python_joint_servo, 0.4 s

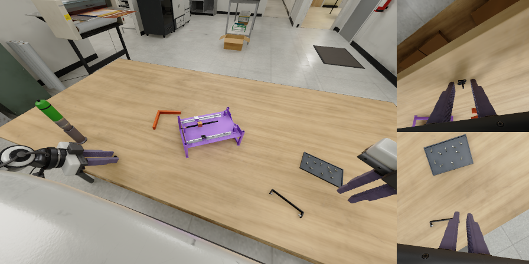R joints 86 73 -84 120 90 -92 89, 381 -329 149, 0 0 -100, -67 -74 0, 17. L joints 106 126 -133 112 -78 36 -52, 313 474 18, 58 -27 -77, 42 91 0, 36. Torso joints 337. Base. Head 18 50. Camera 143 24 542, 61 20 -76, 32 -95 0
right.servo_j([1.497, 1.276, -1.467, 2.087, 1.567, -1.610, 1.546])
right.gripper.move(0.017)
left.servo_j([1.857, 2.191, -2.327, 1.961, -1.360, 0.627, -0.910])
left.gripper.move(0.036)
torso.move(0.337)
base.move(0.000, 0.000, 0.000)
head.move(0.321, 0.867)

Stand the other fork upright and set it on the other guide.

left.servo_j([1.833, 2.208, -2.280, 1.981, -1.355, 0.652, -0.905])
